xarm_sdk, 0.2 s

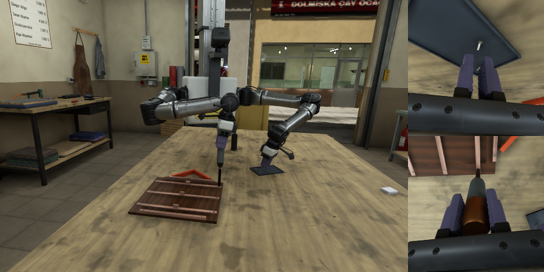R 533 -100 966, -5 -17 -98, -96 28 1, 30. L 400 196 803, -21 -17 -96, 62 -79 1, 12. Base. Camera 1402 -413 1235, -93 26 -25, 26 96 2
right.set_servo_cartesian([533.3, -99.6, 966.2, 179.6, -10.1, -105.9])
right.set_gripper_position(269)
left.set_servo_cartesian([400.0, 195.7, 802.5, 179.6, 15.6, 38.1])
left.set_gripper_position(104)
base.move(0.0, 0.0, 0.0)

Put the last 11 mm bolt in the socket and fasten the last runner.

right.set_servo_cartesian([532.7, -99.8, 962.7, 179.8, -10.2, -106.0])
right.set_gripper_position(2)
left.set_servo_cartesian([399.7, 195.8, 802.5, 179.6, 15.6, 38.1])
